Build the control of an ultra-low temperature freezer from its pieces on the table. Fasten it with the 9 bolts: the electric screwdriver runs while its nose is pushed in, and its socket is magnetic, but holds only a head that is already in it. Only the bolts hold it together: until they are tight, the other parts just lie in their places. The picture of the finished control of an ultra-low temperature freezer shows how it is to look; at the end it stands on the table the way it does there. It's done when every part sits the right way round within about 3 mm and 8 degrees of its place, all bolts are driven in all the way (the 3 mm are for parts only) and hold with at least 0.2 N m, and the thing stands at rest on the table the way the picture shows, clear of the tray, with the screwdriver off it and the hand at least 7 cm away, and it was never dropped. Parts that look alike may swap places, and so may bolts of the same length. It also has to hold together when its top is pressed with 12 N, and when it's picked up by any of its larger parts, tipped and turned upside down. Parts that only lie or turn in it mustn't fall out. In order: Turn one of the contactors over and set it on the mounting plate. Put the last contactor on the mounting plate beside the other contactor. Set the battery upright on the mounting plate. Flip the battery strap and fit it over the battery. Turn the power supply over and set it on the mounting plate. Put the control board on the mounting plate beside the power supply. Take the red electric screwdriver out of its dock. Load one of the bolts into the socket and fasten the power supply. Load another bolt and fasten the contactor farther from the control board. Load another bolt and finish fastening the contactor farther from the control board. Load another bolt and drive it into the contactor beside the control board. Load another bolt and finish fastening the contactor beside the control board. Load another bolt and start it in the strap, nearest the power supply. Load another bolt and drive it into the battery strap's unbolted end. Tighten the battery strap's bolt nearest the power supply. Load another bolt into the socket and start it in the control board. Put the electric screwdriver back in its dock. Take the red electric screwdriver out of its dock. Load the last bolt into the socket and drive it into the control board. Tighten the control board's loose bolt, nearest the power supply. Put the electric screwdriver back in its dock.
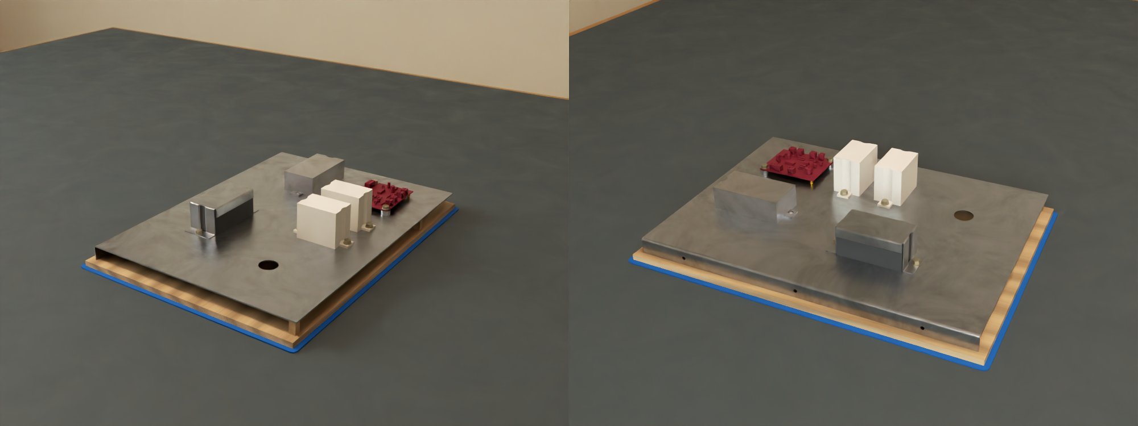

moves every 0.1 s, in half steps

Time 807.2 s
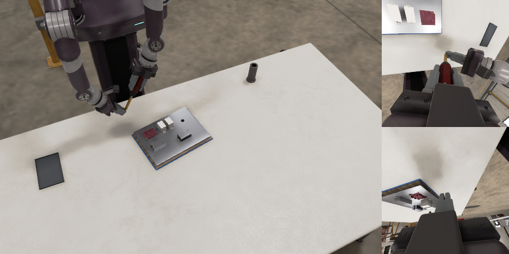C553 R433780483551583524459499591002e401663475 L448750490458589482419454463030e472633521

R505488505
hold
R500496502
R498500500
R496502501
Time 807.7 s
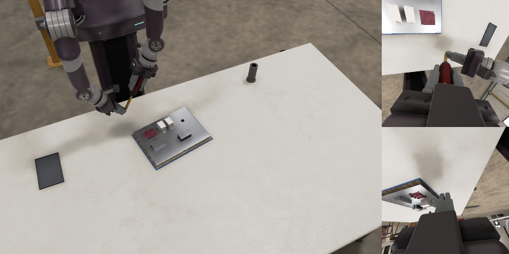C553 R433779483551582524459499591002e402663475 L448750490458589481419454464030e472633521

hold
hold
R500498502
hold
hold
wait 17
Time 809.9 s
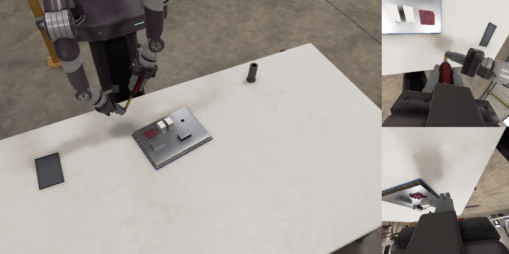C553 R433780483552582524459499591002e401663475 L448750490458589481419454464030e472633521

R500500502500500500515
R500500502500500500514
hold
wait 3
R498500502
R494508501
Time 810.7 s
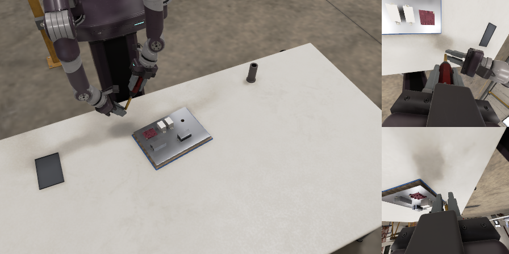C553 R433780483552582524459499591016e401663474 L448750490458589481419454464030e472633521

R487514497
R472506486498498500500
R458492478492490502505
R457476470477470505500 L507498494500506492500
R459464462460448507504 L518498488501512485500
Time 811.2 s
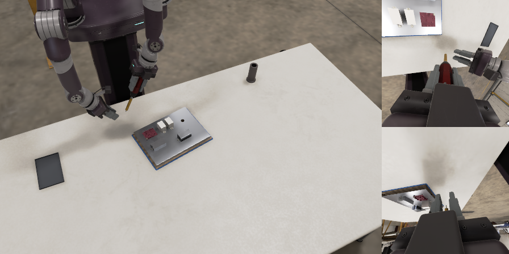C553 R424779477546586522445509583025e395662473 L449751489461590483416457466030e472633521

R462460459457434509500 L523496483500516482500
R464460459458428513505 L526496480500518480500
R464458459458426515500 L526498480502520479500
R462456459463424516504 L526500478502520481500
R462456459467422519500 L526500478502518481500
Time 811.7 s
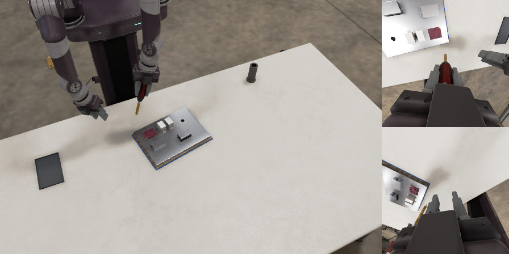C553 R413768466524597511405520524034e395646477 L456751482475596490405474482030e470631515

R464456459472422520504 L526500478502518479500
R467458462476426522500 L526502478504520479500
R470460466480432523500 L526500478504520481500
R476470473486446519500 L524504478504520481500
R484478483491462514500 L524506478504520483500
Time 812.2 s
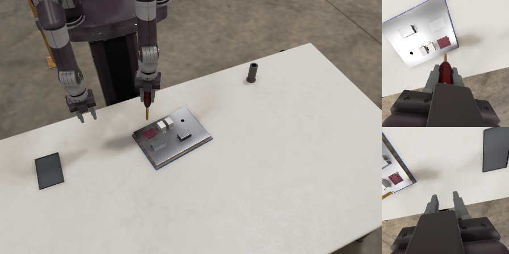C553 R405758456502600501407503463038e398635477 L462752476492600497400492499030e468632509

R492488493495480507500 L519520482505516485500
R498494500498494502505 L512532489504512489500
L505538495501506494500
R500498502500500500497 L500532498
L498516502
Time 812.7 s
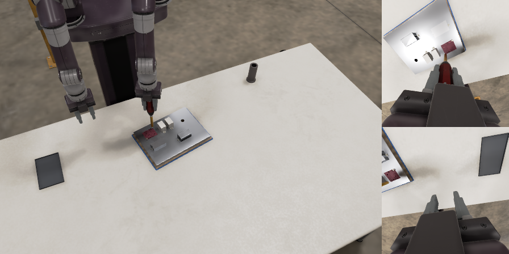C553 R404757455501600500409501458040e398633477 L464761472499600499400499506030e467641504

hold
L501496504
hold
L500498502
hold
hold
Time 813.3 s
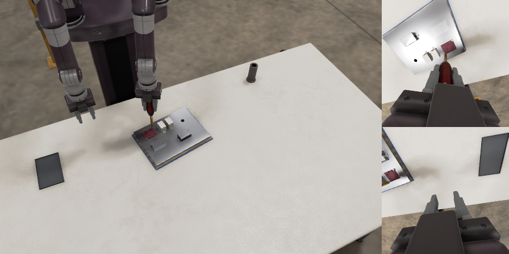C553 R404757455501600500409501458040e398633477 L464761472499600499400499506030e467641504

hold
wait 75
L500498502
L502500500
L502500500
L500500500
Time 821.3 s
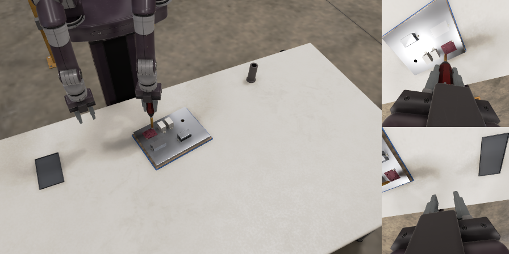C553 R404757455501600500409501458040e398633477 L465762472499600499400499506030e467642504

L498500502
hold
L499498504
hold
L500498502
L502498500
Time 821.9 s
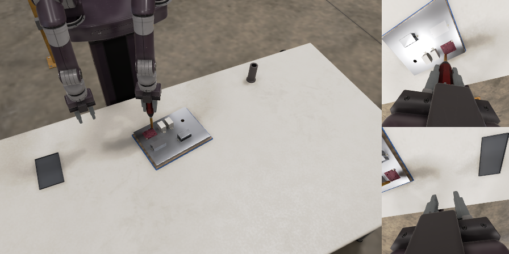C553 R404757455501600500409501458040e398633477 L464762472499600499400499506030e466642504

L502498502
L503498503500500500500
L503498505
L501498506
hold
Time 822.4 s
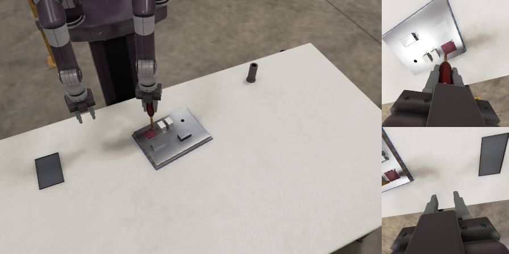C553 R404757455501600500409501458040e398633477 L465762472499600499400499506030e467642504

L500498502
L500498502
L500500502
hold
hold
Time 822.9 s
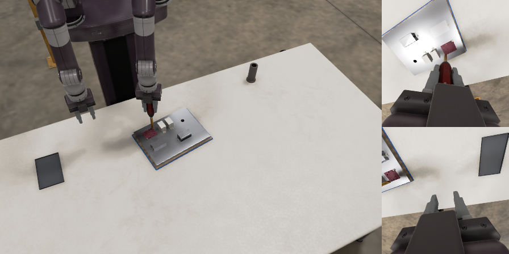C553 R404757455501600500409501458040e398633477 L464763472499600499400499506030e467643503

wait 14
L500498502
L500500502
L500500502
L500500502
L500500502
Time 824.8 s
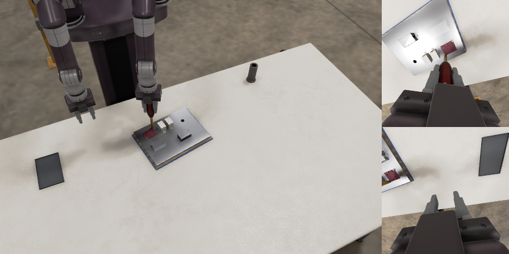C553 R404757455501600500409501458040e398633477 L464764472499600499400499506030e467643503

hold
L500500502
hold
hold
hold
hold
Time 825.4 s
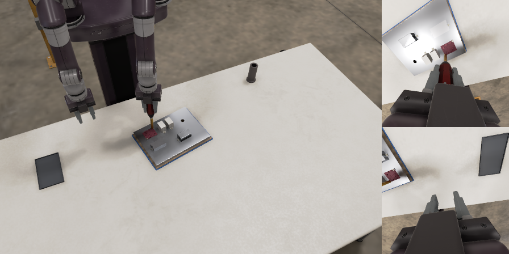C553 R404757455501600500409501458040e398633477 L464764472499600499400499506030e467643503

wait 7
L500502502
hold
L500504502
L500506502
hold
L500504502
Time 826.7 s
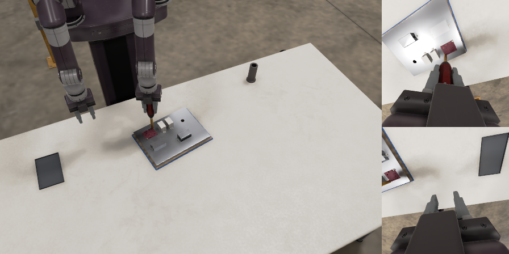C553 R404757455501600500409501458040e398633477 L464764472499600499400499506030e467644503

hold
hold
hold
L501504504
hold
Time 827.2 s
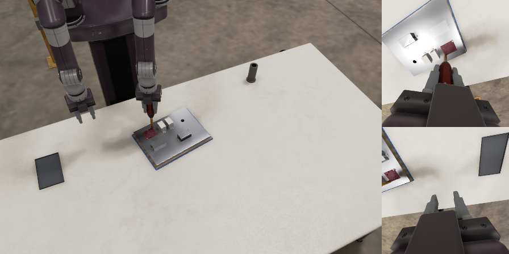C553 R404757455501600500409501458040e398633477 L464764472499600499400499506030e467644503

L500504502
L500504502
hold
L501506504
hold
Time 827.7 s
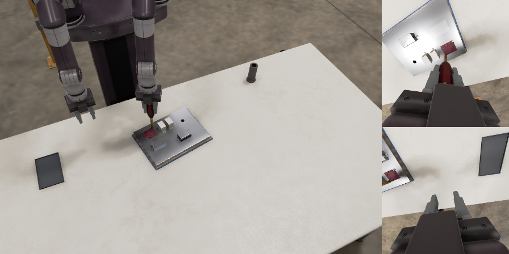C553 R404757455501600500409501458040e398633477 L464764472499600499400499506030e467644503

hold
L500504502
hold
hold
hold
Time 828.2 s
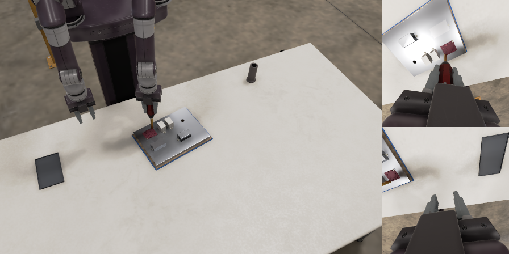C553 R404757455501600500409501458040e398633477 L464765472499600499400499506030e467644503

L501506504
hold
hold
hold
hold
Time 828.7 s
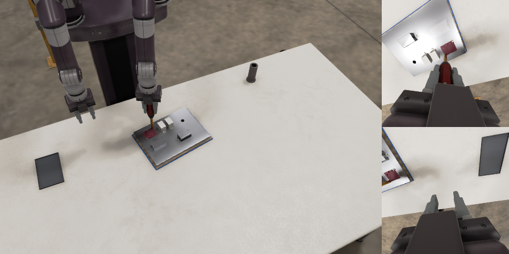C553 R404757455501600500409501458040e398633477 L464765472499600499400499506030e467644503

hold
hold
L500506502
hold
hold
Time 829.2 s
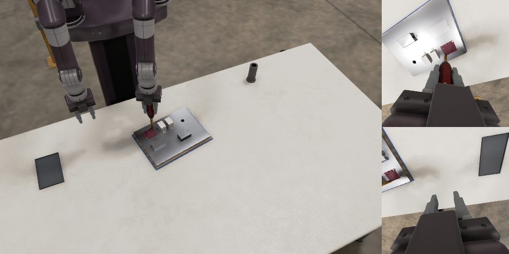C553 R404757455501600500409501458040e398633477 L464765472499600500400499506030e467645503

L501506504
hold
hold
hold
hold
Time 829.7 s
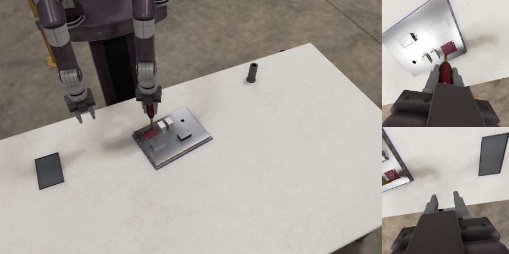C553 R404757455501600500409501458040e398633477 L464765472499600499400499506030e467645503

hold
hold
hold
L501506504500502500500
hold
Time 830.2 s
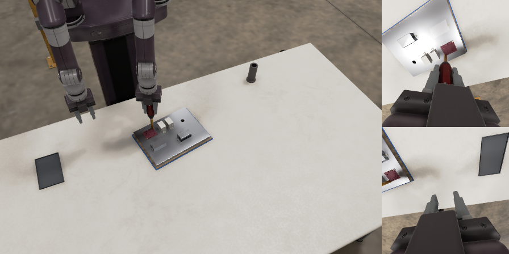C553 R404757455501600500409501458040e398633477 L464765472499600499400499506031e467645502

L501504504
hold
hold
hold
hold
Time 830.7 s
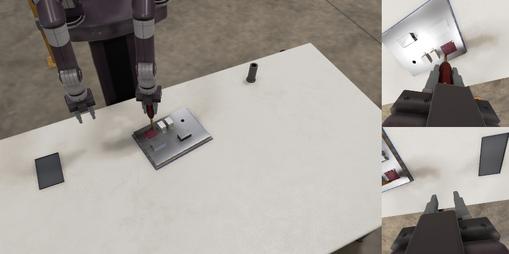C553 R404757455501600500409501458040e398633477 L464765472499600499400499506031e467645503

hold
hold
hold
hold
hold
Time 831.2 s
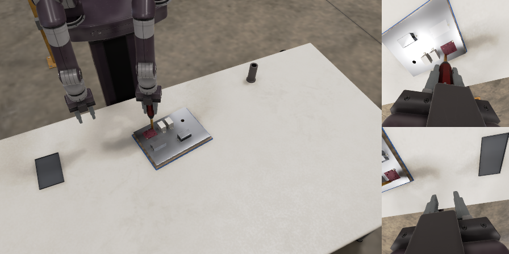C553 R404757455501600500409501458040e398633477 L464765472499600499400499506031e467645503

hold
hold
hold
hold
hold
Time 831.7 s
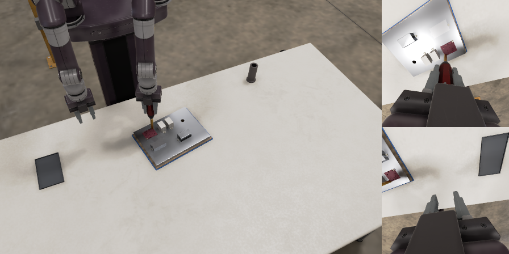C553 R404757455501600500409501458040e398633477 L464765472499600499400499506031e467645503

hold
hold
hold
hold
hold
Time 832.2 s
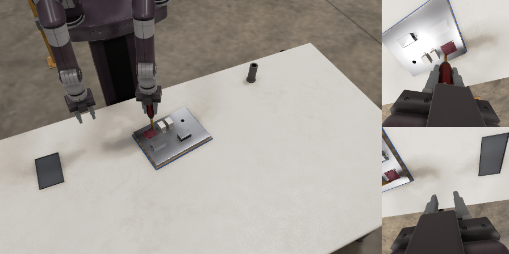C553 R404757455501600500409501458040e398633477 L464765472499600499400499506031e467645503

hold
hold
hold
hold
hold
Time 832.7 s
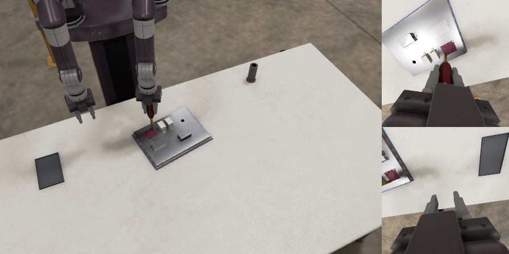C553 R404757455501600500409501458040e398633477 L464765472499600499400499506031e467645503

hold
hold
hold
hold
hold
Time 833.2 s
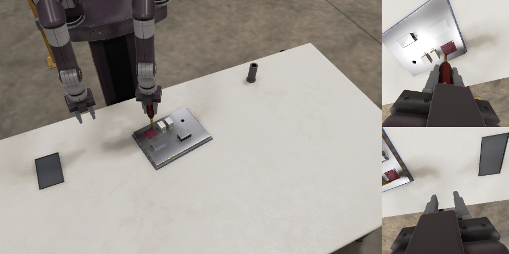C553 R404757455501600500409501458040e398633477 L464765472499600499400499506031e467645503

hold
hold
hold
hold
hold
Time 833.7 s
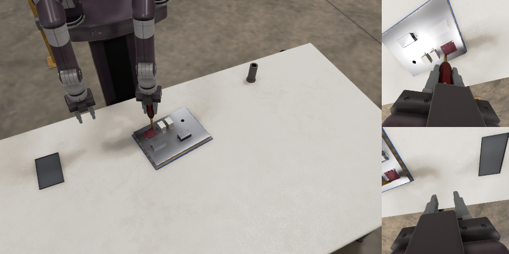C553 R404757455501600500409501458040e398633477 L464765472499600499400499506031e467645503

hold
hold
hold
hold
hold
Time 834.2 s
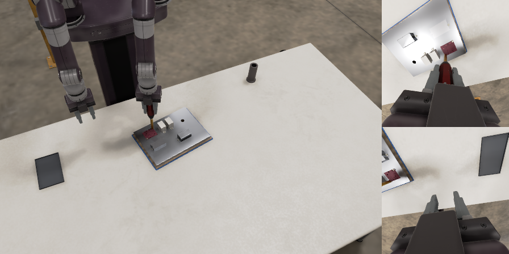C553 R404757455501600500409501458040e398633477 L464765472499600499400499506031e467645503

L501502504
L501494504
L501484504
L503474505
L504466499
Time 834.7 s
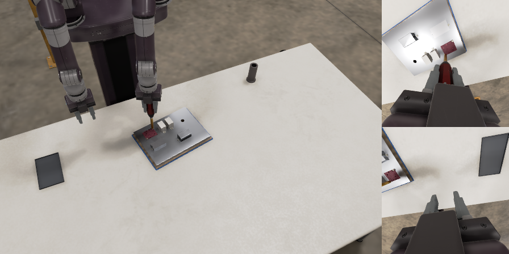C553 R404757455501600500409501458040e398633477 L465762472499600499400499506031e467642504

L492478473502502498500
L479492443502504498500
L473498434502504498500
L478502443500504498500
L487508466
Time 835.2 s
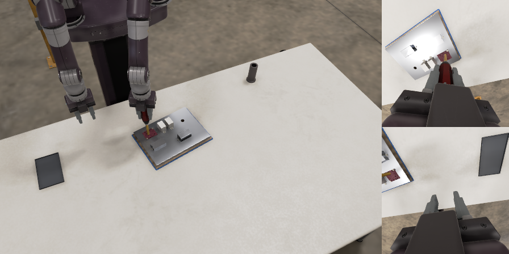C553 R404757455501600500409501458040e398633477 L460760459501600502400501509031e463648501

L495512487
hold
L501500504
hold
hold
hold
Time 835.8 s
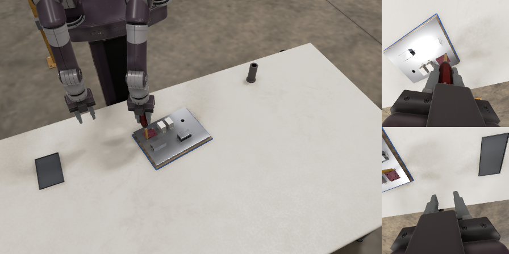C553 R404757455501600500409501458040e398633477 L459763457501600501400501509031e463650500

hold
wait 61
L500498502
L498502502
L497504503
L497500505
